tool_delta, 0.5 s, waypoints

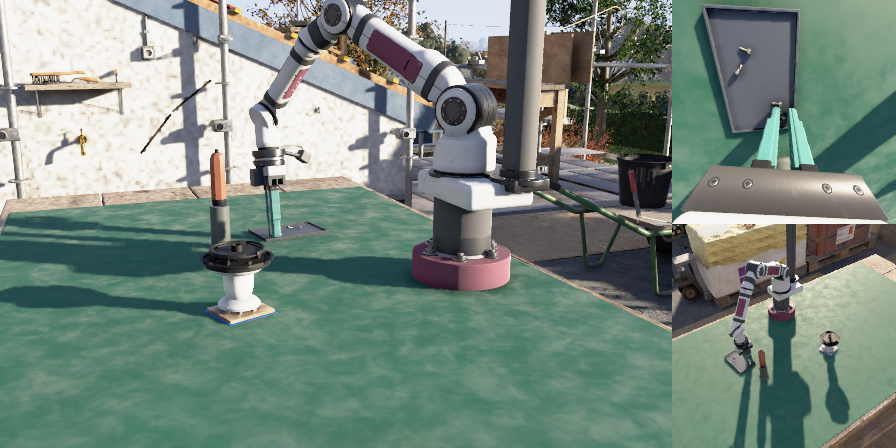R -132 374 1448, 6 99 -13, 41 -14 -90, 11. Camera 391, 0 24 97, 100 1 0

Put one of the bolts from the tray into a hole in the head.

R500501497500500500489
